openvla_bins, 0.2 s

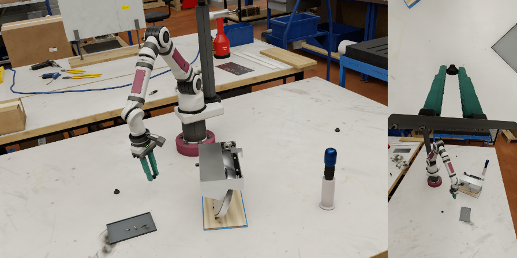R -142 158 1336, 20 84 51, -55 53 -65, 21. Camera 818, -10 -89 -45

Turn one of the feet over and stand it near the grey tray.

126 125 127 145 116 147 0
